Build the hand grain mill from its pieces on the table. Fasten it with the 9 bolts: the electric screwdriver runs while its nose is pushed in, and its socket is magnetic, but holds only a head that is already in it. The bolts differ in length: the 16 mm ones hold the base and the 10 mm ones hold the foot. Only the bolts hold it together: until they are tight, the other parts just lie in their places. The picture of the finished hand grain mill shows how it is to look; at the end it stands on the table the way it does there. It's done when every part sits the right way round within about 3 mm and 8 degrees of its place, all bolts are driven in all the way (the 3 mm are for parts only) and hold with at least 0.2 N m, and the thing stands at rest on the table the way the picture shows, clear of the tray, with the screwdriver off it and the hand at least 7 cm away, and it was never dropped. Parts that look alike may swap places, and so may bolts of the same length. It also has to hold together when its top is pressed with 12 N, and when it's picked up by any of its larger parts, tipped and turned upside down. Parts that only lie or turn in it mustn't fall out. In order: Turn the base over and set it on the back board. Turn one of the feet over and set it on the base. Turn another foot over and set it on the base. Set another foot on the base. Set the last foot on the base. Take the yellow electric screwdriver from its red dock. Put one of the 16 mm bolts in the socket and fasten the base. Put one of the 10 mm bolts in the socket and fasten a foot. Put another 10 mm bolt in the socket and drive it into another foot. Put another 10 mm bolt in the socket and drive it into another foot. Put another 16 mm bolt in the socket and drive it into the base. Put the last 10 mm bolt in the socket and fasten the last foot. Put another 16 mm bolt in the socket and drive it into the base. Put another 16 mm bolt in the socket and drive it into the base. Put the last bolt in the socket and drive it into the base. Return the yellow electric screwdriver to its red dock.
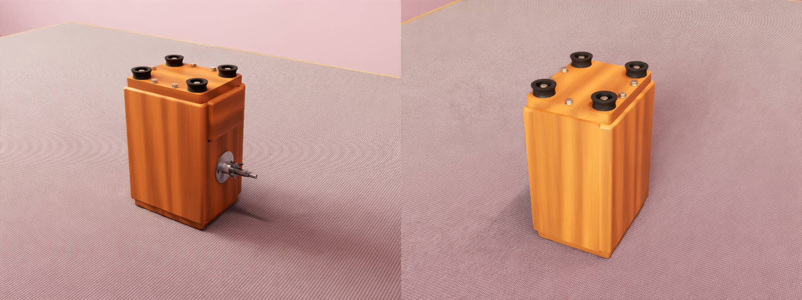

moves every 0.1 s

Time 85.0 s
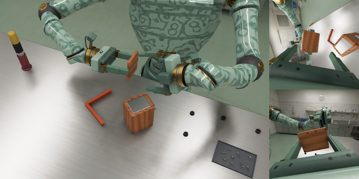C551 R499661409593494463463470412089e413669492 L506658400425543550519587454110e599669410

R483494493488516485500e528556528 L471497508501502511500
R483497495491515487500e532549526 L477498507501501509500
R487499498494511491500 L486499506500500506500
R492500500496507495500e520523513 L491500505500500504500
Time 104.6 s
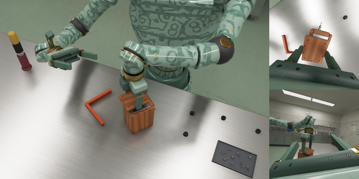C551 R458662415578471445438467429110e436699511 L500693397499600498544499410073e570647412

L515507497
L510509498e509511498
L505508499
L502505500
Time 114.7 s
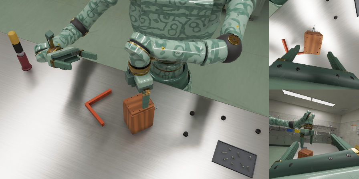C551 R458662415578471445438467429110e436699511 L504683395501600494532494405095e574642410

L515476496493517496500
L519481495493518495500
L524487493493517495500
L527494493494517494500e522502494
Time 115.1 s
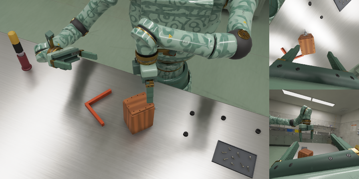C551 R458662415578471445438467429110e436699511 L512675393504598482507482402095e581637407

L529502493494517494500
L529509493494517493460
L528513493494517493460
L526516494494517492460e523510497
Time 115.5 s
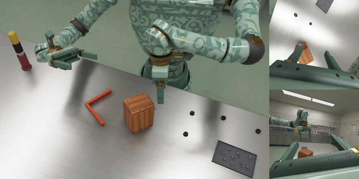C551 R458662415578471445438467429110e436699511 L524678389507596472481474405059e591642405

L524518494494516492486
L523519494494516491500
L522521494495516491500
L521521495495516491500e518513501
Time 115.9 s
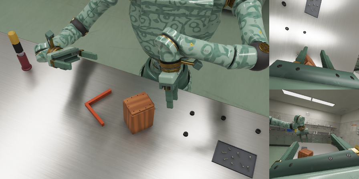C551 R458662415578471445438467429110e436699511 L534686387510592462456470416045e599649405

L520522495495516491500
L519523495494516490500
L517525495495515489500
L516526496495515489500
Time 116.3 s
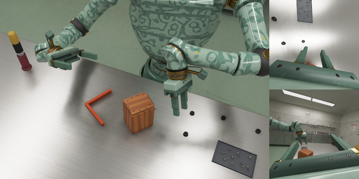C551 R458662415578471445438467429110e436699511 L542696384513587452434472431045e606656406

L514527496495515489500
L513527497495515489500
L512528497495514488500
L510528497495514487500
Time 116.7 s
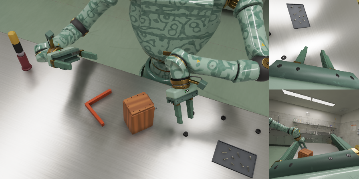C551 R458662415578471445438467429110e436699511 L547708382516581443417480448045e610667410

L508528498495514487500
L506528498495513487500
L504525498496511489500
L502520499497510491500
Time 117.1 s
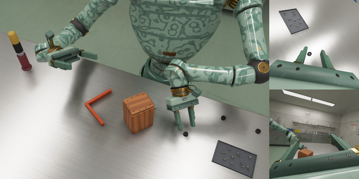C551 R458662415578471445438467429110e436699511 L550719381519574435406494466045e611673412

L502514500498507493500
L501508500499504496500
L500504500
hold
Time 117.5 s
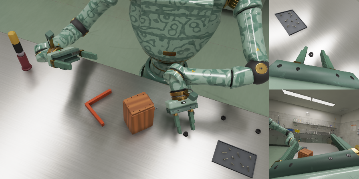C551 R458662415578471445438467429110e436699511 L551723381519571432404500472045e611674413

L500500500500500500500
hold
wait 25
L502502501
L503505502
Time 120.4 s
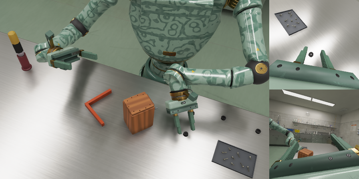C551 R458662415578471445438467429110e436699511 L551724381519571432404500472045e611674413

L504510502
L503514502
L502514501
L500510501
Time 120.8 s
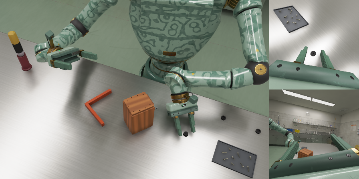C551 R458662415578471445438467429110e436699511 L552729381519571432404500472045e612676414

L500505500
hold
hold
L500499501500500500460
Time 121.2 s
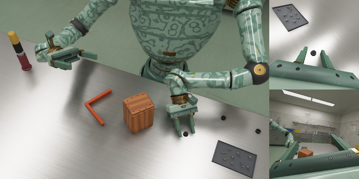C551 R458662415578471445438467429110e436699511 L552730381519571432404500472045e611677414

L500500501500500500460
L500500500500500500461
hold
hold
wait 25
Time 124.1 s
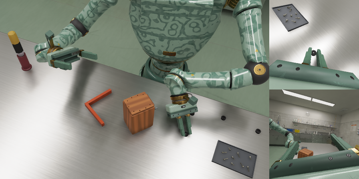C551 R458662415578471445438467429110e436699511 L552730381519571432404500472017e611677414

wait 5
L500499500
R502499500499500501500 L500496500500500501500
R504498500498500502500e505504494 L500492501500500503500
R507496499497500504500 L500487501500499506500
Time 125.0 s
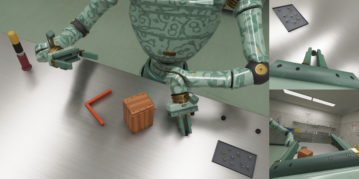C551 R459662415579471446438465429110e437700510 L552728381517572432404497472017e612676414

R510495499495500506500e506505490 L499482501501499510500
R513495498494499509500 L497479502502498514500
R516494497492499511500 L496478502502497517500
R519494496491499512500 L495478503503497519500
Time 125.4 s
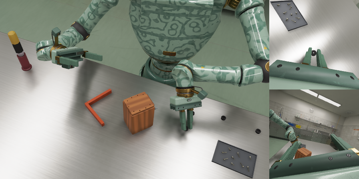C551 R464660414583477449445450433110e438701505 L550720382504576435408478469017e619673414

R520494496491499512500 L494477504504497520500
R521494496491499512500 L494477504505497520500
R521494496491499512500 L494477504505496520500
R521495496490498511500 L494478505506496519500
